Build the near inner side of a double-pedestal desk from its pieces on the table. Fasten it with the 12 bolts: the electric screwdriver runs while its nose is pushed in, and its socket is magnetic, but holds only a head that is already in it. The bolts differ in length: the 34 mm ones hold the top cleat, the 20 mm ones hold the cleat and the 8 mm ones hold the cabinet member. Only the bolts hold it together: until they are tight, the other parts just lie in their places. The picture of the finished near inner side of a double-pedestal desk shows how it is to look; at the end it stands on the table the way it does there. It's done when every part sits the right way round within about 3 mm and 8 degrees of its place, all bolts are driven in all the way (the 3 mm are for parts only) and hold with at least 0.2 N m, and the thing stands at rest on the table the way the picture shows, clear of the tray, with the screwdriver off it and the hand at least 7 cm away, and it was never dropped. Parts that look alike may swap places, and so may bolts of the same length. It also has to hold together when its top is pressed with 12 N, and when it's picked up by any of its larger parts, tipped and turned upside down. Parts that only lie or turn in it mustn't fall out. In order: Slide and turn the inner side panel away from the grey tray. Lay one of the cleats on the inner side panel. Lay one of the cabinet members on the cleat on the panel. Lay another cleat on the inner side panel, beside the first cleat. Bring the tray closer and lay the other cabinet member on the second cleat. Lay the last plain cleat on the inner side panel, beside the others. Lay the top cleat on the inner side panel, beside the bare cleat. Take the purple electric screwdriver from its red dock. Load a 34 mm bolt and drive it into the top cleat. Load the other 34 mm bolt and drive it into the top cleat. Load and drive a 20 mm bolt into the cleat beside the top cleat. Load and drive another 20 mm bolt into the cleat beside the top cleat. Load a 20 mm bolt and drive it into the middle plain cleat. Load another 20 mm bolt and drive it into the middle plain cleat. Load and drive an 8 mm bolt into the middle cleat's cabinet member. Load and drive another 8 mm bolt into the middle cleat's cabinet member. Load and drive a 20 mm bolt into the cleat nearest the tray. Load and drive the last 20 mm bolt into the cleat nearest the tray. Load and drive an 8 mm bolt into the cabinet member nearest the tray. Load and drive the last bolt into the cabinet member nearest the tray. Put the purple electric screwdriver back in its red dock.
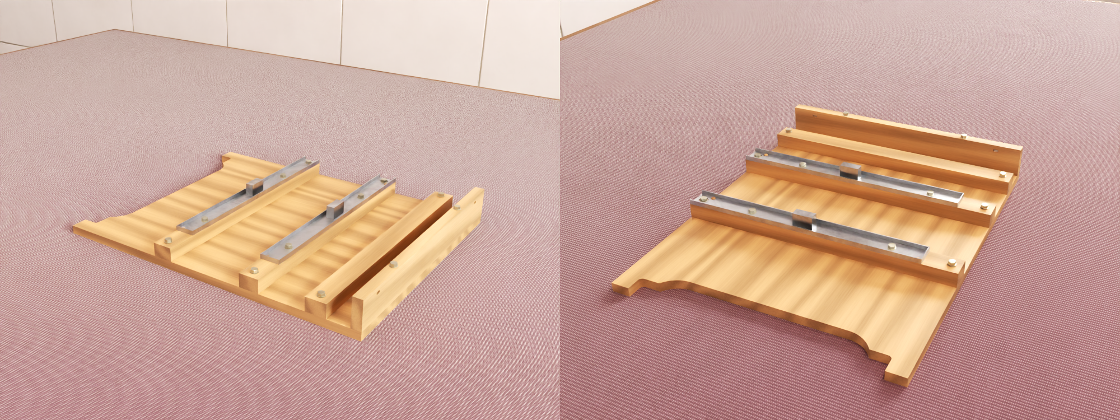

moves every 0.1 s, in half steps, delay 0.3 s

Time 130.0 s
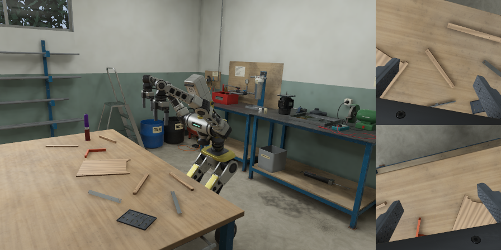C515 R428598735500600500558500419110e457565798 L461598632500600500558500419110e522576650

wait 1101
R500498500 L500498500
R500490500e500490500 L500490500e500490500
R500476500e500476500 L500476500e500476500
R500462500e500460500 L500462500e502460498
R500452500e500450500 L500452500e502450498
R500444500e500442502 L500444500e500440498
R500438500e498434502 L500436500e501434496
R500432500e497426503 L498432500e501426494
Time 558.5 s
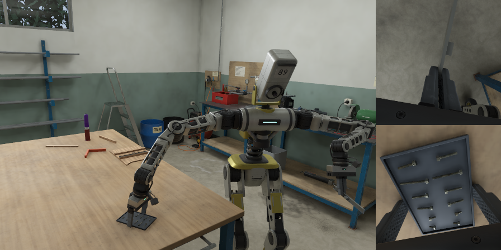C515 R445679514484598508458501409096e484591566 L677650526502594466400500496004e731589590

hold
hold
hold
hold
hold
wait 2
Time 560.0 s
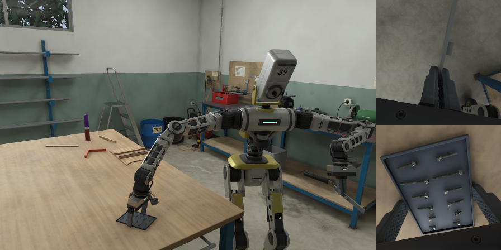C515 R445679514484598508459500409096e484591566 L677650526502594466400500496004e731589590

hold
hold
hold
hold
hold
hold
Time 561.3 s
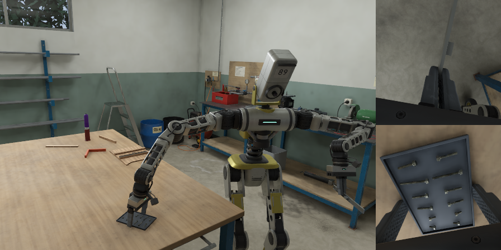C515 R445679514484598508459501409096e484591566 L677650526502594466400500496004e731589590

hold
hold
hold
hold
hold
hold
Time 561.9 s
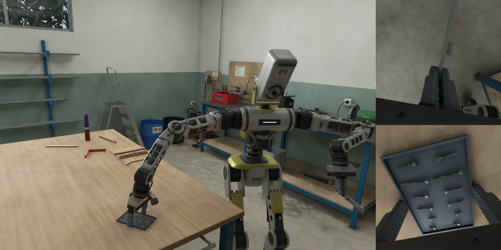C515 R445679514484598508459500409096e484591566 L677650526502594466400500496004e731589590

hold
hold
hold
hold
hold
hold
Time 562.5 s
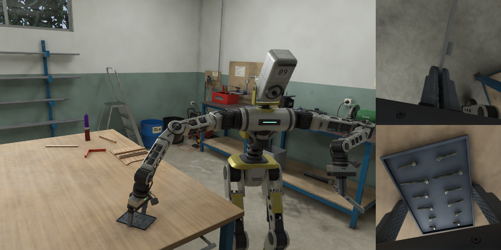C515 R445679514484598508459501409096e484591566 L677650526502594466400500496004e731589590

hold
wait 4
R500498500
R500492500
R502482500
R502466500
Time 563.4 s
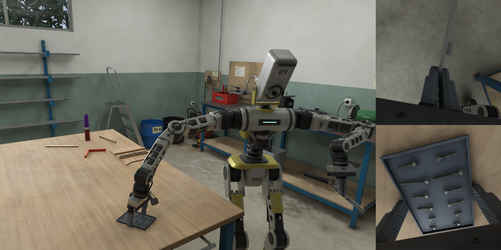C515 R445679514484598508458500409096e484591566 L677650526502594466400500496004e731589590

R508448502
R518442502
R533448501
R551458501
R570466499
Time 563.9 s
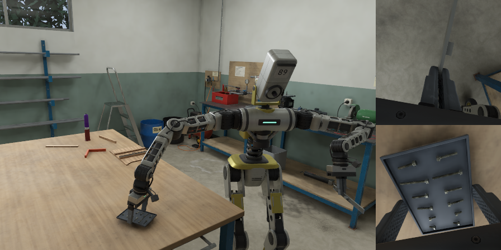C515 R447673514484598508459500409096e481587571 L676650526502594466400500496004e731589590

R584476498
R595484499
R600486500
R602486500e501490496
R602488502
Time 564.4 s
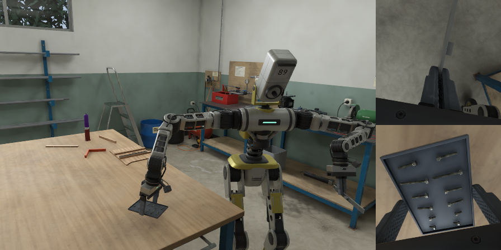C515 R463665515484598507458500409096e479584578 L676650526502594466400500496004e731589590

R600490500500500500500
R600490502
R602486500
R604488501e517490461
R604492501 Le500506500
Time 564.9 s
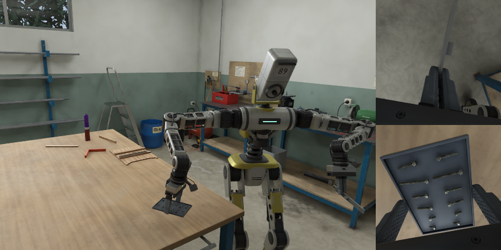C515 R490663515484598507458500409096e480583575 L676650526502594466400500496004e731588590

R602492502e525490450
R600490504 Le502508502
R600484500e535482442
R599490506 Le500508500
R600484500e547484439
